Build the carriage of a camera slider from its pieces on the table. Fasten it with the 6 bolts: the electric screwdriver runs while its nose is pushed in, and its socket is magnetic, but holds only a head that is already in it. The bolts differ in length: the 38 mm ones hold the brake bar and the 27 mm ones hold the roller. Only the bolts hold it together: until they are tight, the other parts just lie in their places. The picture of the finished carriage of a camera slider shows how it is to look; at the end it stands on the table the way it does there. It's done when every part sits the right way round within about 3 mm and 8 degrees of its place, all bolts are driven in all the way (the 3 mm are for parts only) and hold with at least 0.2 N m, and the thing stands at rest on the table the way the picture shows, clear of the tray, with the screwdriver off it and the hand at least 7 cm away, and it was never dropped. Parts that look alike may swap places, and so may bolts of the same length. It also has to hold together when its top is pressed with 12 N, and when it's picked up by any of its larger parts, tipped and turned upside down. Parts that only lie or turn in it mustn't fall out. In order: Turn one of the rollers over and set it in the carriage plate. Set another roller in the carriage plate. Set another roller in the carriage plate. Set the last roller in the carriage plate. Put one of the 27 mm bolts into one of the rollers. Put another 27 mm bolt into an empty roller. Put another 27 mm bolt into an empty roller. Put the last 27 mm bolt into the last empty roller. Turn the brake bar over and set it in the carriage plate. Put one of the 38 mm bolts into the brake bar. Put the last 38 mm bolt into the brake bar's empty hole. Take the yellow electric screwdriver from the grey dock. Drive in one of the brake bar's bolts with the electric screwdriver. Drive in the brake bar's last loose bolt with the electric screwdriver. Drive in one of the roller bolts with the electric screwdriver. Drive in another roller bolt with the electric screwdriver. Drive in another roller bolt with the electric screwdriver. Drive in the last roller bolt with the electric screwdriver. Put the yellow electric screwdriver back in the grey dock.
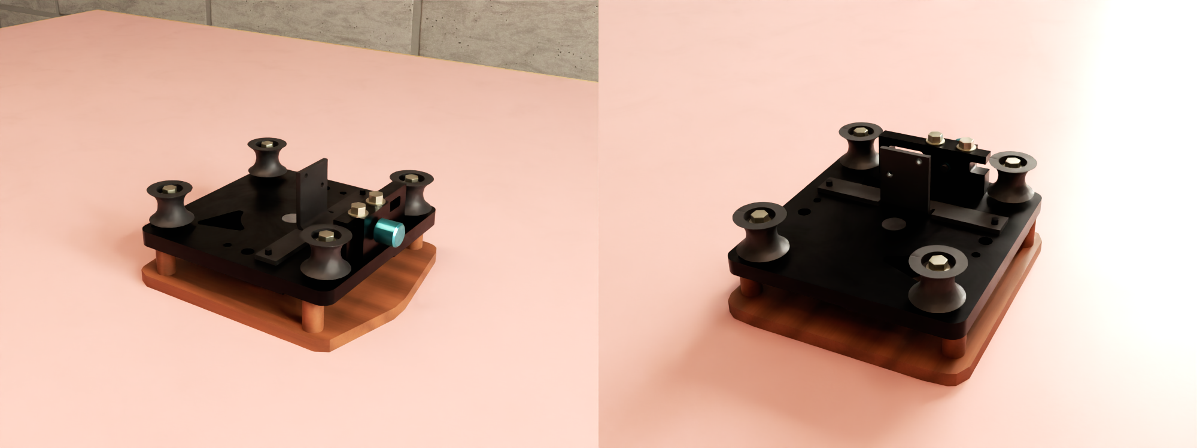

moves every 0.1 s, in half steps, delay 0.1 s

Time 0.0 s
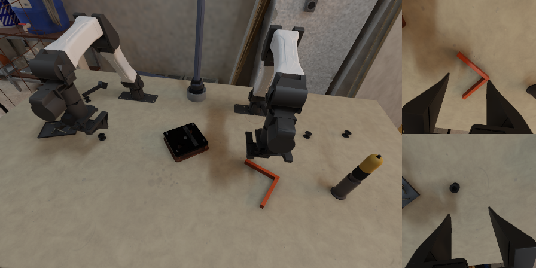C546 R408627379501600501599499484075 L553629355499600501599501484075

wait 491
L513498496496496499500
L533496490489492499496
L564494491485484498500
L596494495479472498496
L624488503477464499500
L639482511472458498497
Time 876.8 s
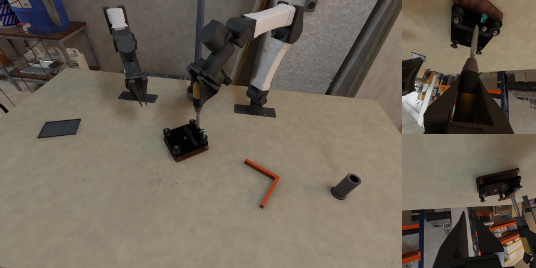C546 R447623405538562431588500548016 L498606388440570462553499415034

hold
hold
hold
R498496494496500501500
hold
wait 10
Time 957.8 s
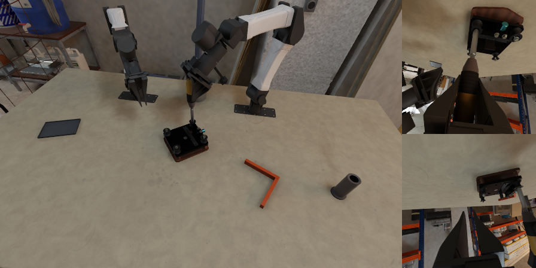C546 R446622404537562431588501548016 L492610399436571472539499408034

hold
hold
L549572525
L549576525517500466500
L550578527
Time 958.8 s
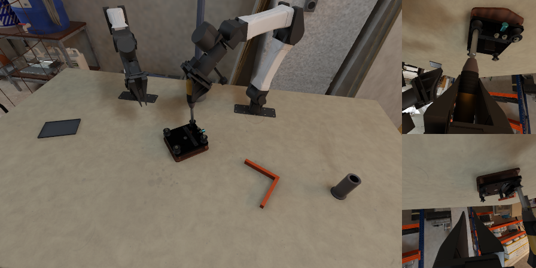C546 R446622404537562431588501548016 L492611399436571473538499408034

hold
L557574529
L558574529
hold
L558574529517496466500
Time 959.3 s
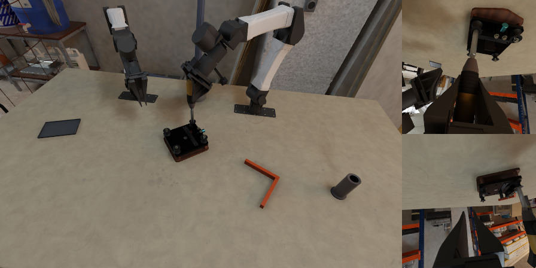C546 R446622404537562431588501548016 L492611399435571472539499408034

L558574529
L559576531
L561576530
L561578530518498463500
L563578529
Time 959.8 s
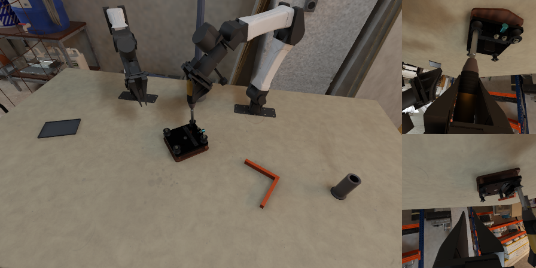C546 R446622404537562431588501548016 L492611399435571472540499408034

hold
L563580529
L563580531520498463500
hold
hold
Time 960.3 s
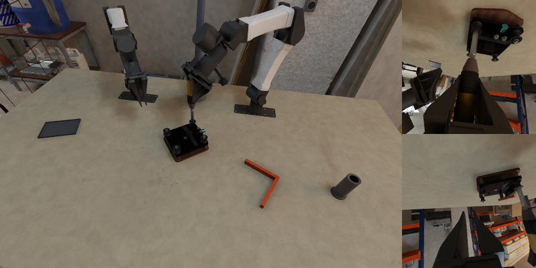C546 R446622404537562431588501548016 L492611399435571472540499408034

L564580533520498461500
L564582533
L566582533
L566584533
L567584535
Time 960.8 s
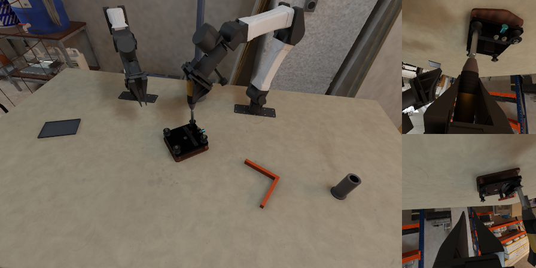C546 R446622404537562431588501548016 L492612399436571471541500409034

hold
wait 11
L562574532518500463500
L542544521512502476500
L521510508505502490500
L501478498497504503500
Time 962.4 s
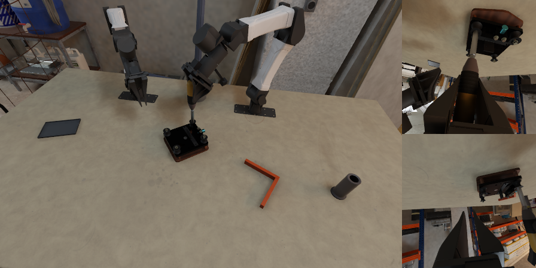C546 R446622404537562431588501548016 L493612399436571471541500409034

L486450489491504513500
L478438488487506519500
L473428485484504523500
L468416482483504528500
L463408480482504530500
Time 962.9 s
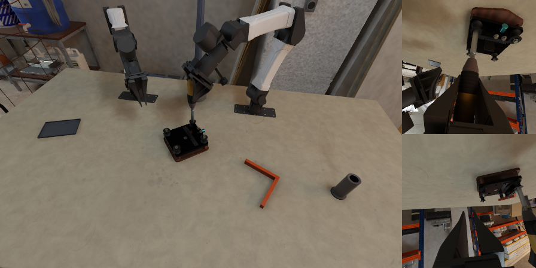C546 R446622404537562431588501548016 L492610399435570471541500409034

L460408476
L458410477483504528500
L457408475
L457406475
L457410475483502528500
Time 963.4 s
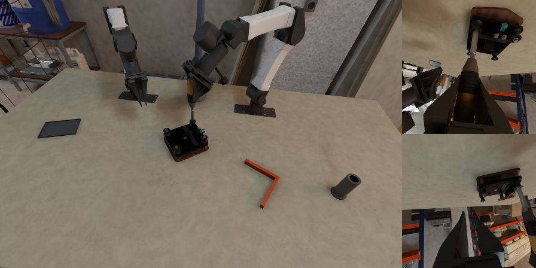C546 R446622404537562431588501548016 L492609399434569471540500408034

L463424480486502525500
L470436482
L470440482489502520500
L472440483
L472442483
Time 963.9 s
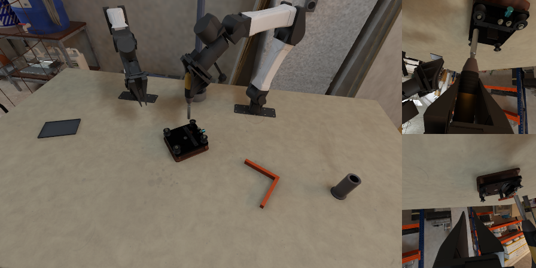C546 R446622404537562431588501548016 L490603398431565469540499408034

hold
hold
hold
hold
hold
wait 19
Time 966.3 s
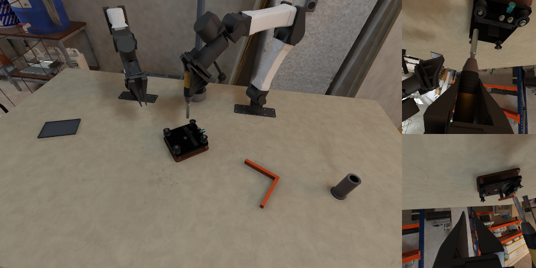C546 R446622404537562431588501548016 L490602398430564469540499408034

hold
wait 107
L475458486491500513500
L471462488495500506500
L462462484499498502500
L450458479500498500500
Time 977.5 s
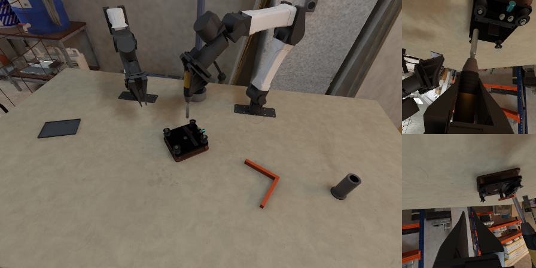C546 R446622404537562431588501548016 L489602397430564469540499408034

L437454469
L422452461
L408452448495496510500
L398454436494494514500
L394456429491494517500
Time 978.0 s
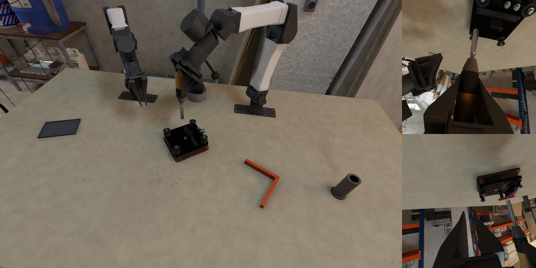C546 R446622404537562431588501548016 L482600394433569471540499408034

L396456429489494520500
L409464437
L428478448489496520500
L451482462
L476474476488498522500
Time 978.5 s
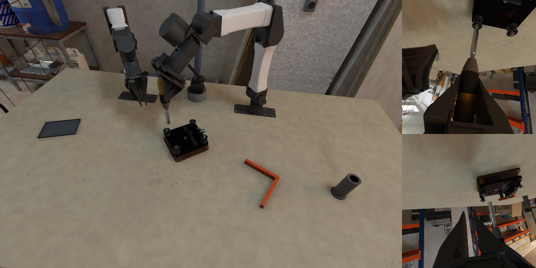C546 R446622404537562431588501548016 L469602386434569470541499409034

L487464485
L492464488488498522500
hold
hold
hold
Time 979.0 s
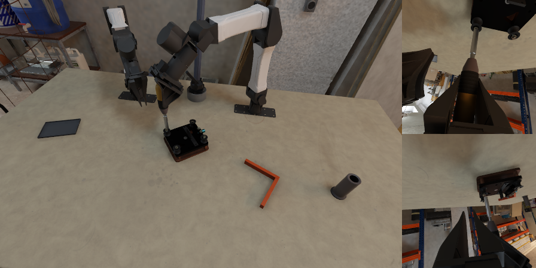C546 R446622404537562431588501548016 L468607385435570471541500409034

hold
L485438486
hold
hold
hold
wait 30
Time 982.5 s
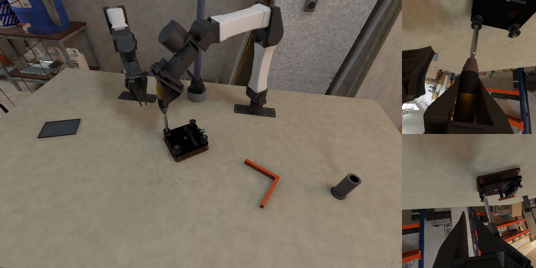C546 R446622404537562431588501548016 L468605385433568470541499409034

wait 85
L483446486489498520500
L477452486491498519500
L470460484494498516500
L468462484
L466464483
L466466483
L468466482494498516500
L470460482494498516500
L470456482
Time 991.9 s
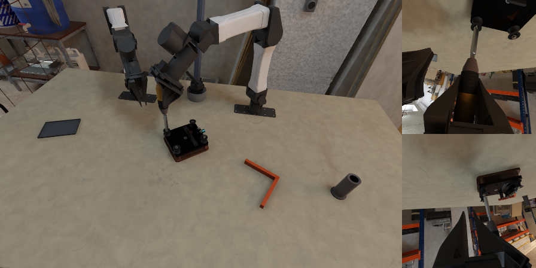C546 R446622404537562431588501548016 L468607385434569470541500409034

hold
hold
hold
hold
hold
hold
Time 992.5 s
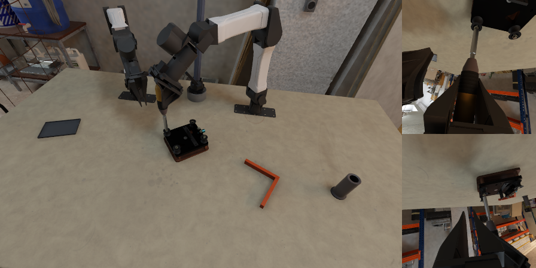C546 R446622404537562431588501548016 L467607385434569470541500409034

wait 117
L478456488
L485452492493498519500
L490448495
L491448497
L491456497492498517500
L486474494496498514500
L483486492497498509500
L485488490
hold
hold
hold
hold
hold
hold
hold
hold
hold
hold
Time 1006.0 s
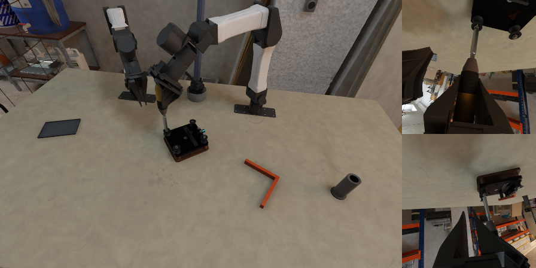C546 R446622404537562431588501548016 L467607385434569470542500409034

hold
hold
hold
hold
hold
L483484491
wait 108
L480476487495500512500
L478474488493500512500
L476476488
L478478488495500510500
L480484489
L483488491496500507500
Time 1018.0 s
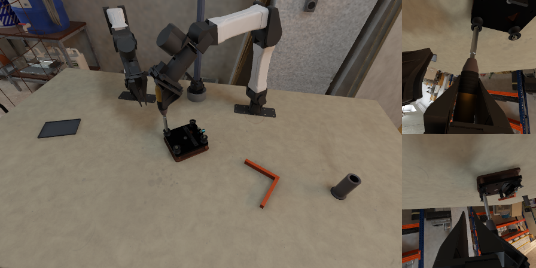C546 R446622404537562431588501548016 L467607385435570470542500409034

L483488491496500507500
hold
hold
hold
hold
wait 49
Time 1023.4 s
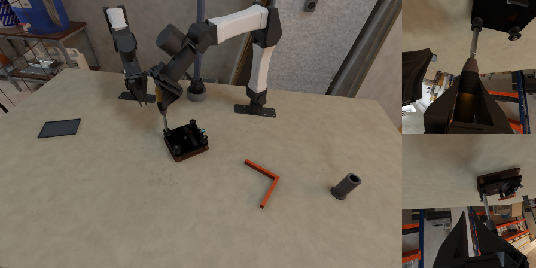C546 R446622404537562431588501548016 L467608385435570470542500409034

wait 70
L490500495499500502500
L502524499502500493500
L514544506506500486500
L522564510510502478500
L534580515512502471500
L544596521517502466500
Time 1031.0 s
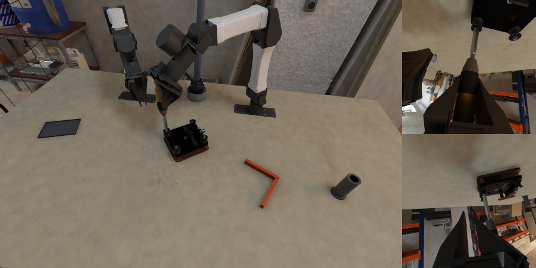C546 R446622404537562431588501548016 L467608385435570471541500409034

L547604524518502461500
L546602522
L546600520
hold
hold
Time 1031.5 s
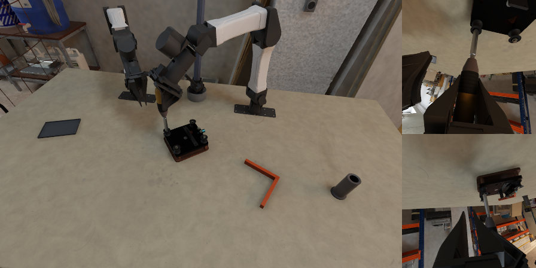C546 R446622404537562431588501548016 L467610385436571471541500409034

hold
hold
hold
hold
hold
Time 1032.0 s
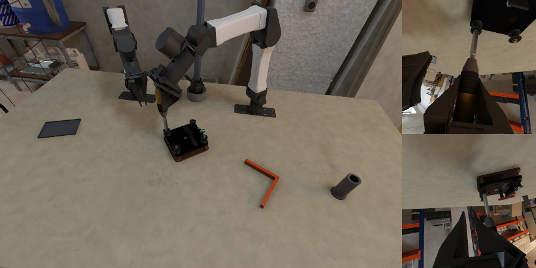C546 R446622404537562431588501548016 L467610385436571471541500409034

hold
hold
hold
hold
hold
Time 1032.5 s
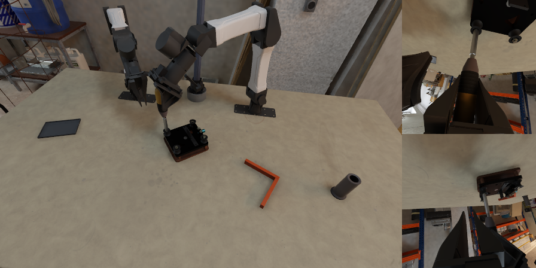C546 R446622404537562431588501548016 L467610385436571471541500409034

hold
hold
L549590523
L549590525516500464500
L552588526
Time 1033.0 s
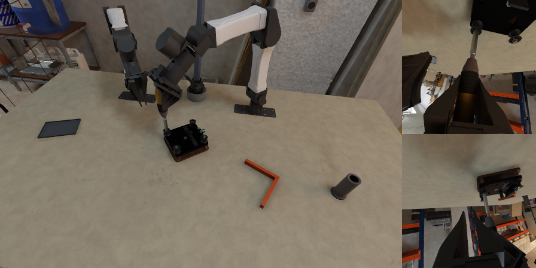C546 R446622404537562431588501548016 L467610385436571471541500409034

L554582528515500466500
L556578527
hold
L556576527
L556578527
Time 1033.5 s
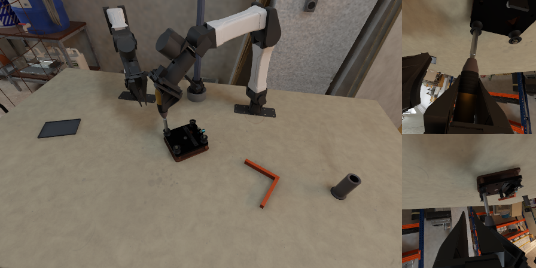C546 R446622404537562431588501548016 L467611385436571471541500409034

L556580527515500464500
L558580527
L558580529
L558582529
hold
